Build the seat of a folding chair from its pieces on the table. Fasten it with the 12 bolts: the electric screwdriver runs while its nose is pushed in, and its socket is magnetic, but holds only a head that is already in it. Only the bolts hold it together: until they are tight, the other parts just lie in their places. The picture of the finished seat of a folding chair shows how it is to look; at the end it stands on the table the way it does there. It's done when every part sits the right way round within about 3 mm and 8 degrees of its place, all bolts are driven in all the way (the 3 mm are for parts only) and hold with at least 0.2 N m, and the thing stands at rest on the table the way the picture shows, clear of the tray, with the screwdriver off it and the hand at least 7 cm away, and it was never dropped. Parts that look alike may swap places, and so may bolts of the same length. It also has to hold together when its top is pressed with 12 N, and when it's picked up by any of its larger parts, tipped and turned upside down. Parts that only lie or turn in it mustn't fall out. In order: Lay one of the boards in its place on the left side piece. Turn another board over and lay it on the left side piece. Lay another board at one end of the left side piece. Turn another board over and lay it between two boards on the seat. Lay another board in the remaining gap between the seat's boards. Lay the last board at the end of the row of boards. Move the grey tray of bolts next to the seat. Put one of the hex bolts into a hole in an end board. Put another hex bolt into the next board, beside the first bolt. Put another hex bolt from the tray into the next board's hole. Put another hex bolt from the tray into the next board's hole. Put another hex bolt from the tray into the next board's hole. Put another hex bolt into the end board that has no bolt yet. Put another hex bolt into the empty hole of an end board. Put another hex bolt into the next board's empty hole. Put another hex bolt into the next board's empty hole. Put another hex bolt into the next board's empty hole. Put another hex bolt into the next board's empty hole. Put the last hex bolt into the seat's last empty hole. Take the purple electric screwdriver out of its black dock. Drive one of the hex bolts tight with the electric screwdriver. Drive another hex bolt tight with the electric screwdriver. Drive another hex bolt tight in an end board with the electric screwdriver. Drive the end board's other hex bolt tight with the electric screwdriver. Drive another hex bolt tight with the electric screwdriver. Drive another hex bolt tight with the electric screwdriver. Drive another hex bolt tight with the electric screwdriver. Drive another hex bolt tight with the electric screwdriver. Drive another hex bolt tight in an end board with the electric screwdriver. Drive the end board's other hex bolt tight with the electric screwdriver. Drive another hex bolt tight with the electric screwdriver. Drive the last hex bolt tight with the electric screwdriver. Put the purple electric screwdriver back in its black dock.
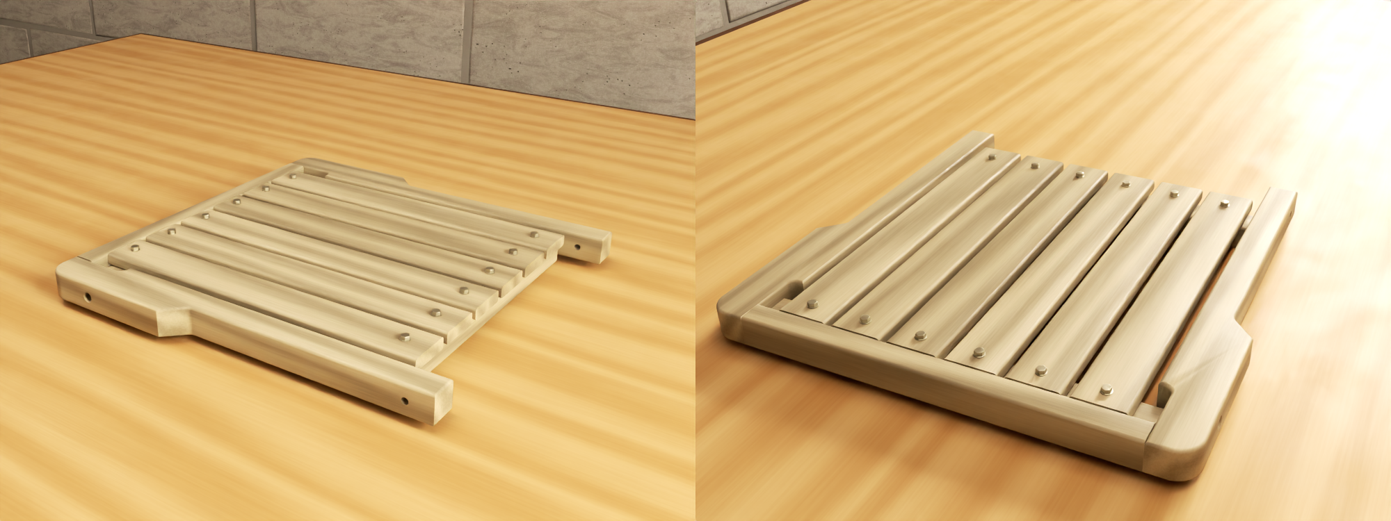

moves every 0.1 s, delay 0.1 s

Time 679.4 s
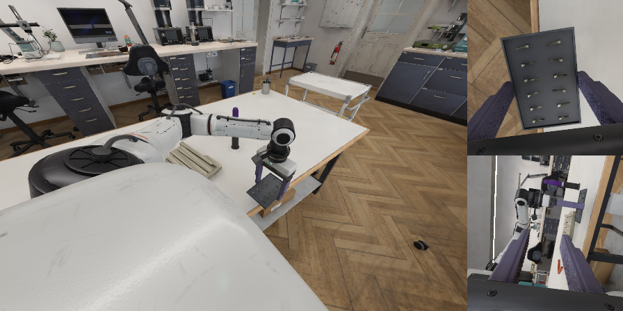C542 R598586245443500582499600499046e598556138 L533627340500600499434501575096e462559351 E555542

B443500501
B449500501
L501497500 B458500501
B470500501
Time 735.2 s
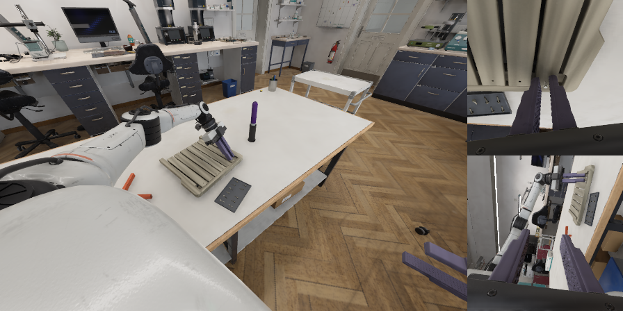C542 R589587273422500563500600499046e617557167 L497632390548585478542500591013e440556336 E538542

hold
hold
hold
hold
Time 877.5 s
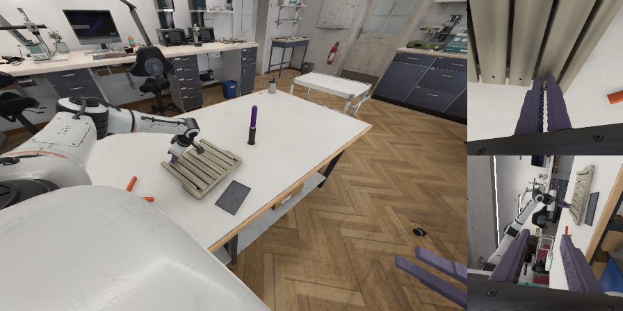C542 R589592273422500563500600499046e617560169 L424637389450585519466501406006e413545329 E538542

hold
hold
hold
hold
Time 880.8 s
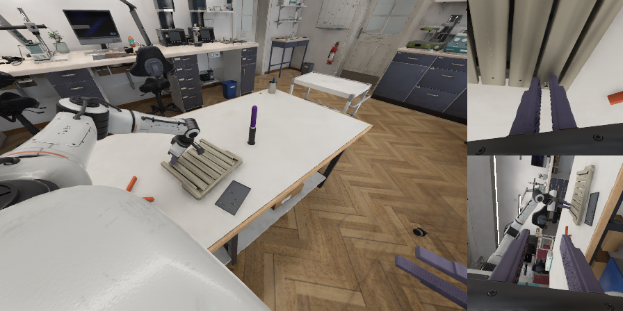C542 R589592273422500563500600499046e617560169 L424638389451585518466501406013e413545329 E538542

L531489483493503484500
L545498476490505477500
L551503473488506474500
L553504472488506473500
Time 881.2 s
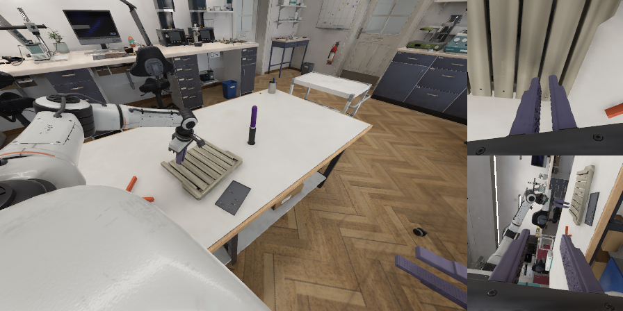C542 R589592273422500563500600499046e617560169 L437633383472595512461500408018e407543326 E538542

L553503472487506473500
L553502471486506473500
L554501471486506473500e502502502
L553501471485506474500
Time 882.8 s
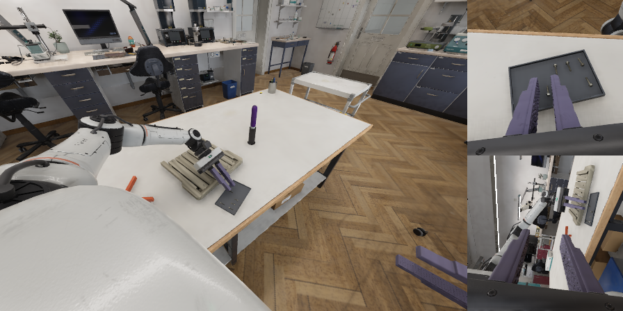C542 R589592273422500563500600499046e617559169 L497638349562564455440502420018e417557329 E538542

hold
hold
hold
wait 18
L500501500500500499496
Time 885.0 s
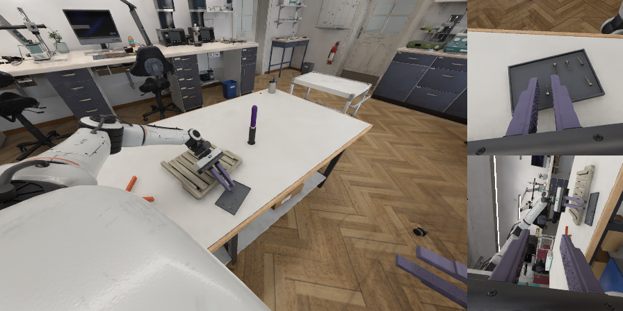C542 R589592273422500563500600499046e617559169 L497638349562564455440502420018e417557329 E538542

L500506500
L500510499
L500510499e506502502
L500508500
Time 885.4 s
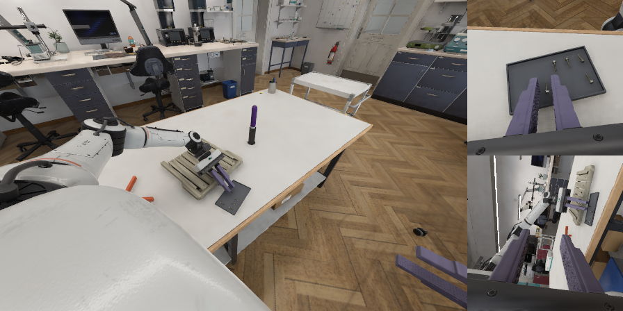C542 R589592273422500563500600499046e617559169 L497641349562564455440502420015e418558329 E538542

L500505500
L499504500
hold
hold
L500502500500500501496
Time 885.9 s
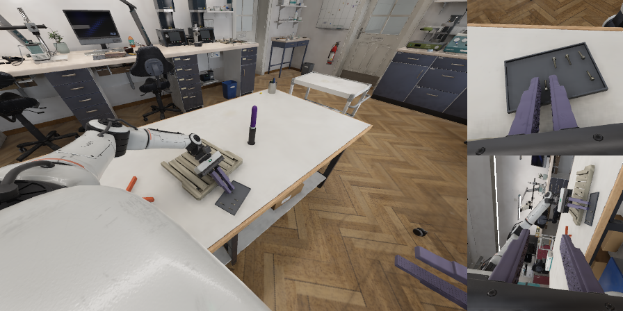C542 R589592273422500563500600499046e617560169 L497644349563564455440502420014e420559329 E538542

hold
hold
hold
hold
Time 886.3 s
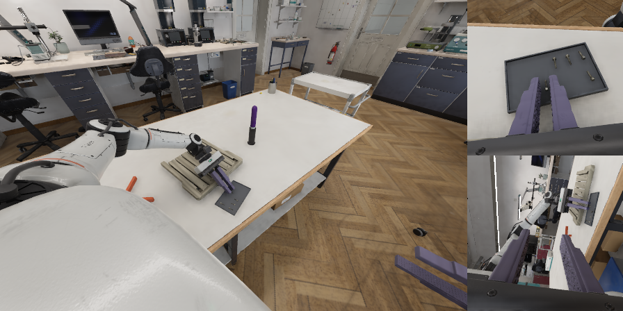C542 R589592273422500563500600499046e617560169 L497644349562564455440502420010e420559330 E538542

L499502500500500500497
hold
L499502499500500501497
hold
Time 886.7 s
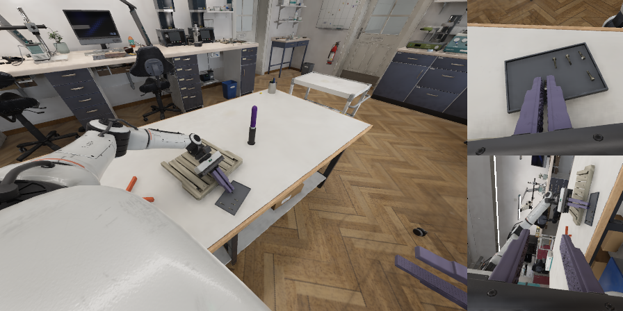C542 R589592273422500563500600499046e617560169 L497644349563564455440502420006e420559329 E538542

hold
L500502500500500500500
hold
hold
hold
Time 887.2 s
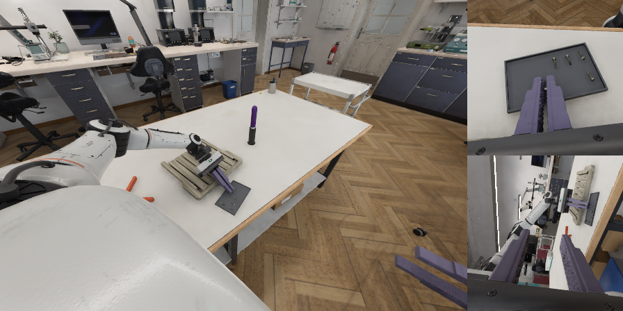C542 R589592273422500563500600499046e617560169 L497644349563564455440502420006e420559329 E538542

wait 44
L499500500
L500490500
L498479502501500501500
L487475509505500507500
L475478517510500513500
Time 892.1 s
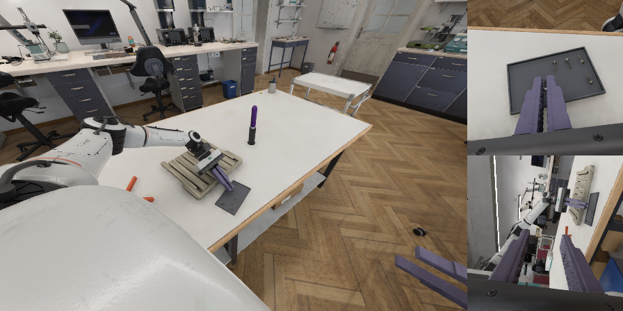C542 R589592273422500563500600499046e617560169 L497639349562564455440502420006e417556329 E538542

L465486525514500518500
L458494530515500521500
L456498532516500522500
L455499532517501522500
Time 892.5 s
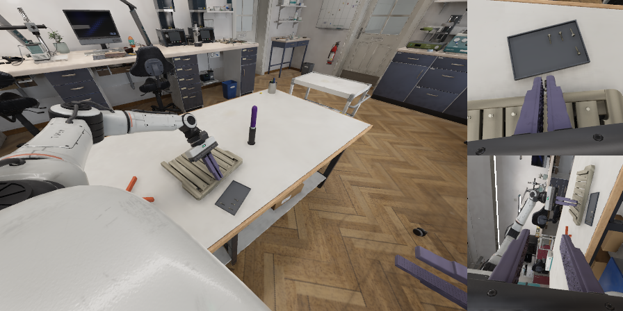C542 R589592273422500563500600499046e617560169 L482632360543585470440502420006e410547327 E538542

L454498532517501523500
L454497533517500523500e498490499
L454497533517500523500
L454496532517500523500
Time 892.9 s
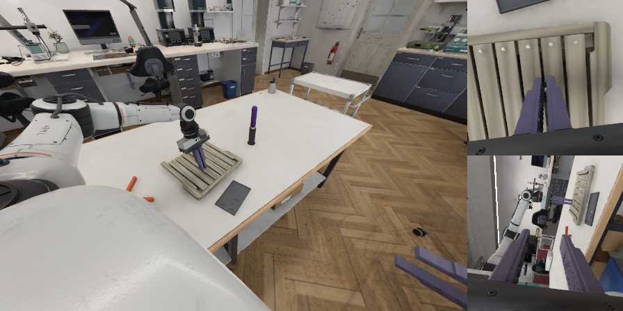C542 R589593273422500563500600499046e617560169 L462632374511599494439502421006e407543326 E538542

L454495532517500523500
L454494532517500522500
L457497530515500521500
L462500526513500519500
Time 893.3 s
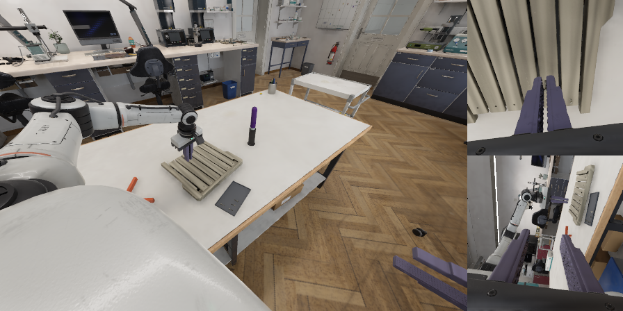C542 R589594273422500563500600499046e617560169 L442630388477595520439502421006e407543326 E538542

L475505518510501513500e507501504
Re500503498 L487510509505501507500
L494511503502500503500e505503504
L498509500
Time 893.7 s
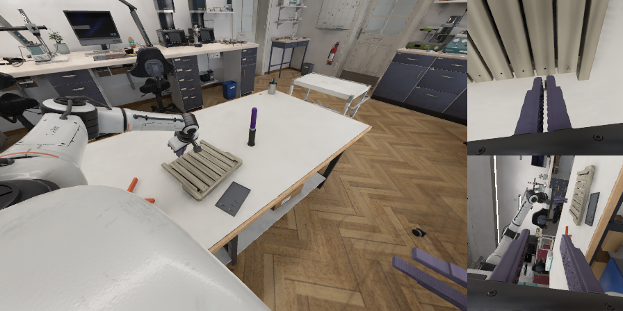C542 R590594273422500563500600499046e617560169 L431632396460585533438501421006e409545327 E538542

L501504500
L500506499
hold
hold
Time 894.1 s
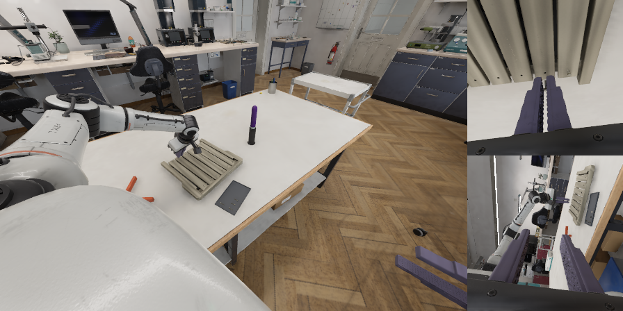C542 R590592273422500563500600499046e617560169 L430633397459585533438501421006e411543328 E538542

hold
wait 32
L500502500
L499505500
L499507500
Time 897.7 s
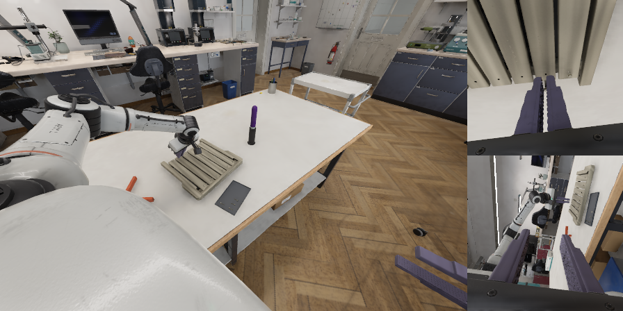C542 R589592273422500563500600499046e617560169 L430634396459585533438501421006e411543328 E538542

L500506500
L500504500
L500503500
hold
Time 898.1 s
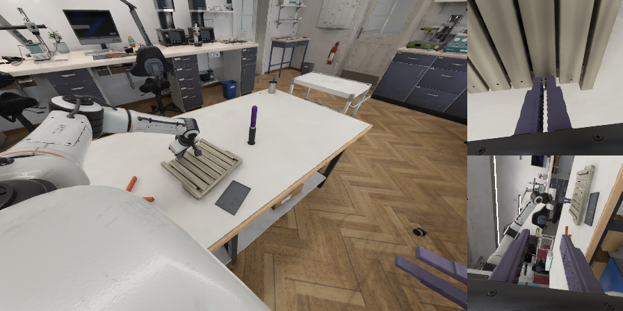C542 R589592273422500563500600499046e617560169 L430636397459585533438501421006e412544328 E538542

L500501500
L500501500
L500501499
L500501500
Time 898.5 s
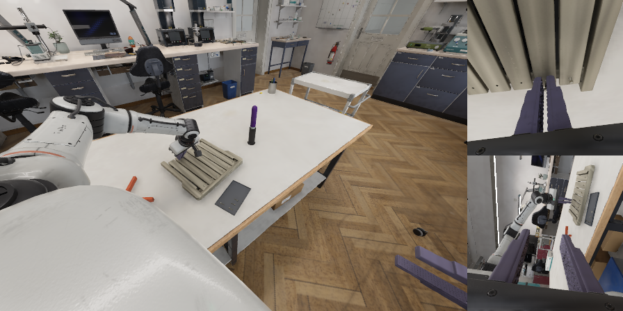C542 R589592273422500563500600499046e617560169 L430637397459585533438501421006e412544328 E538542

L500501500
hold
hold
hold
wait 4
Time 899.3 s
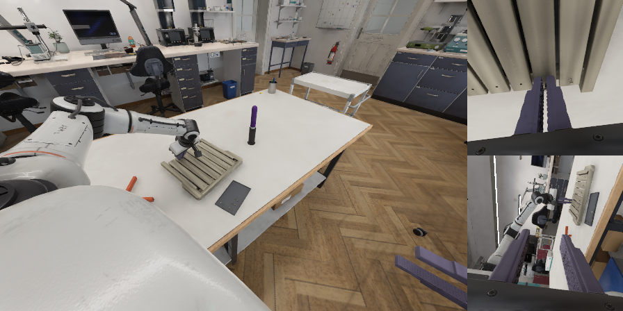C542 R589592273422500563500600499046e617560169 L430637396459585533438501421006e412545328 E538542

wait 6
L500501500
hold
L500501500
L500501500500500500507
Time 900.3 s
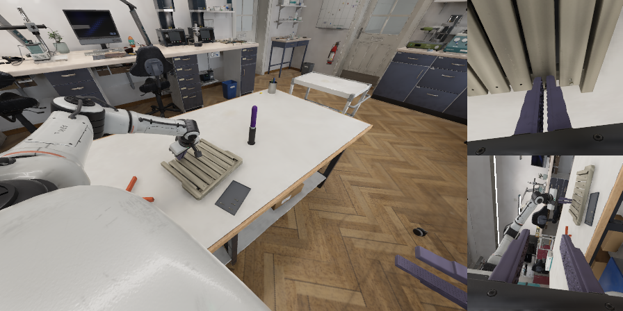C542 R589592273422500563500600499046e617560169 L430638396459585533438501421006e412545328 E538542

hold
hold
hold
hold
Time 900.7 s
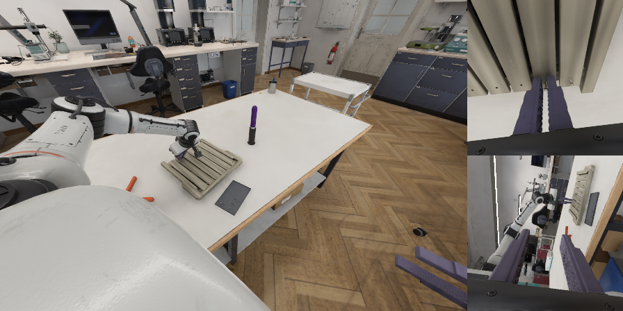C542 R589592273422500563500600499046e617560169 L430638396459585533438501421013e412545328 E538542

hold
hold
hold
hold
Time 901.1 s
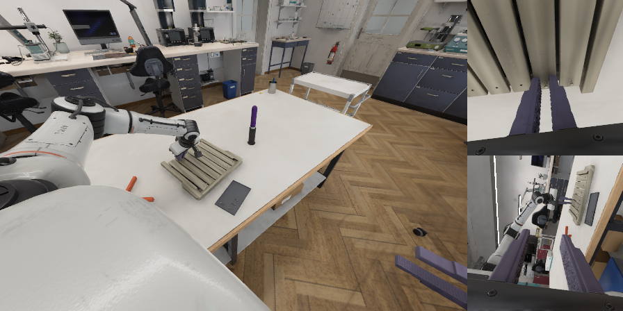C542 R589592273422500563500600499046e617560169 L430638396459585533438501421013e412545328 E538542

hold
hold
hold
hold
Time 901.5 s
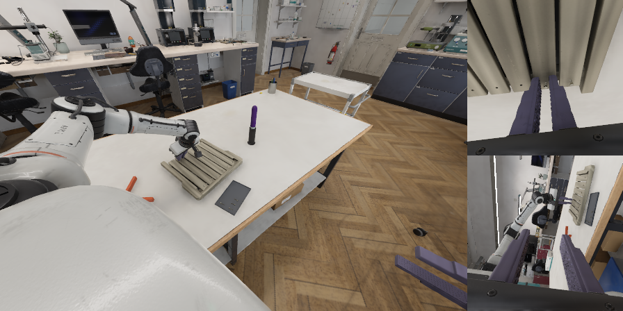C542 R589592273422500563500600499046e617560169 L430638396459585533438501421013e412545328 E538542

hold
hold
hold
hold
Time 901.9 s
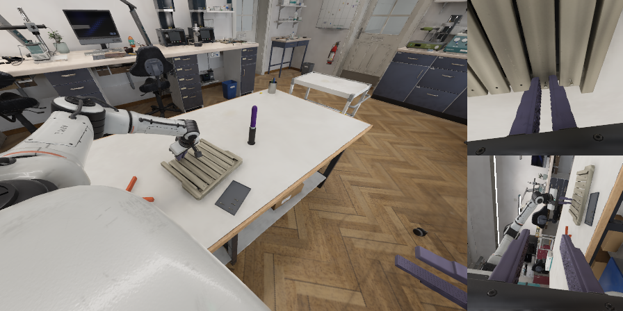C542 R589592273422500563500600499046e617560169 L430638396459585533438501421013e412545328 E538542

hold
hold
hold
hold
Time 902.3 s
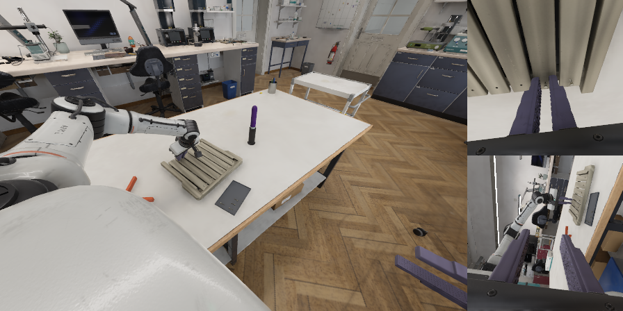C542 R589592273422500563500600499046e617560169 L430638396459585533438501421013e412545328 E538542

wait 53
L500499500
L503491497499500499500
L507483492497500496507
L517487481493499490500
L528495469488498484500
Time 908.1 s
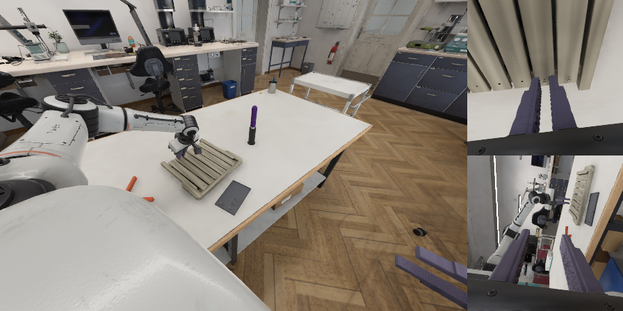C542 R589592273422500563500600499046e617560169 L432633394463588530438501421013e410543327 E538542

L534501463485499480500
L537503460484499479500
L538504459484498479500
L539503460484498478500
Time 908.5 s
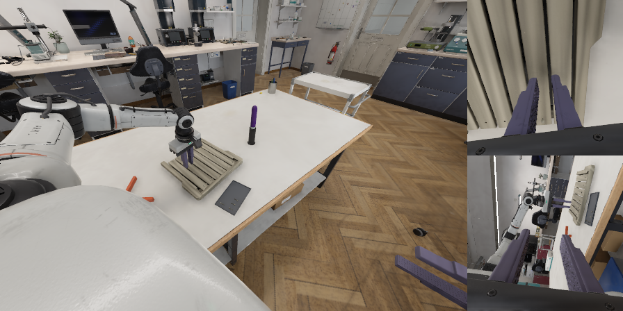C542 R589592273422500563500600499046e617560169 L448633377490599509441502420020e404542324 E538542

L539502460484499477500
L539501460484499477500
L538502460484498478500
L538501461484498478500
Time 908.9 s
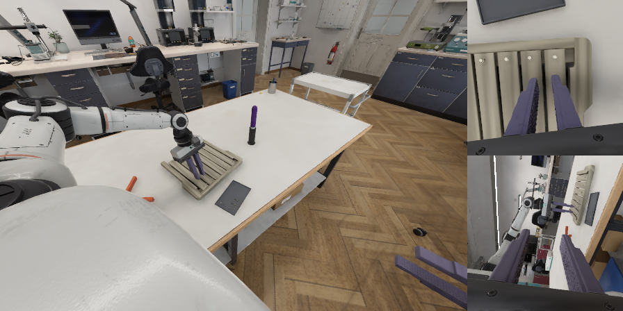C542 R589592273422500563500600499046e617560169 L465634360524596486443502418020e400542321 E538542

L538500461485498477500e498501499
L537499461485498477500
L533500465486499479500
L528503470488499482500
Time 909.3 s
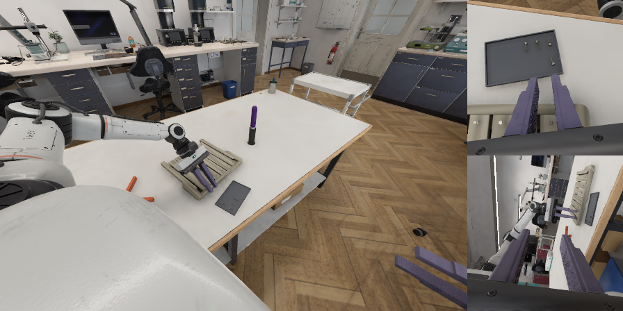C542 R589592273422500563500600499046e617560169 L481634343553578467446502416020e399544320 E538542

L520505480492499487500
L511508488495499493500
L505509495
L502508499
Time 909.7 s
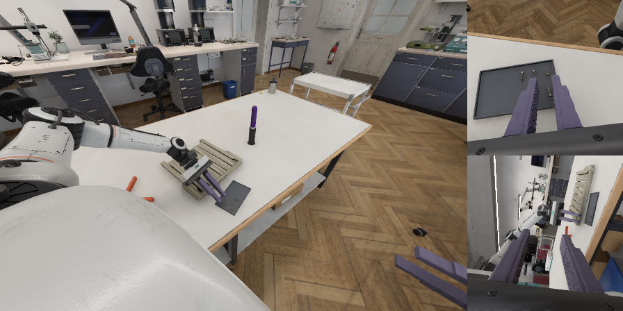C542 R589592273422500563500600499046e617560169 L488637335565564460447502415020e402547321 E538542

L500505500
L499504499
L500502500500500499500
hold
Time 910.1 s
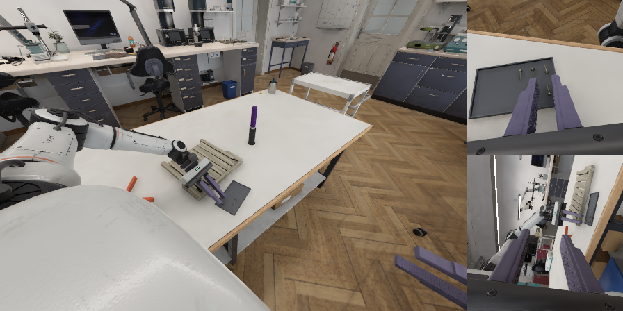C542 R589592273422500563500600499046e617560169 L488639335566564460447502415020e403549322 E538542

L500500500500500500500
hold
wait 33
L500501500500501500503
L500505500500503500500
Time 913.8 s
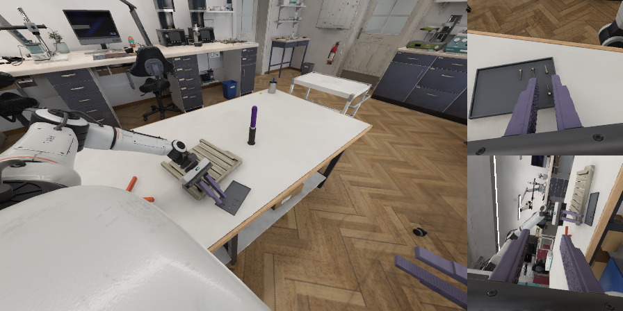C542 R589592273422500563500600499046e617560169 L488639335566564460447502415020e403549322 E538542

L500508500500503500500
L500507500500502500500
L500505499500501500503
L500503500500501500503
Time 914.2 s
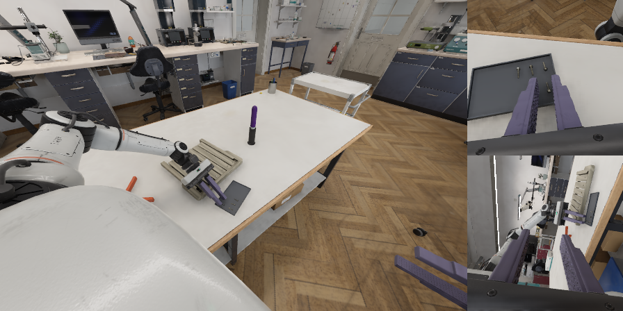C542 R589592273422500563500600499046e617560169 L488642335564564458444502417020e405551323 E538542

L500502500500500500495
L500501500
hold
L500500500500500500496
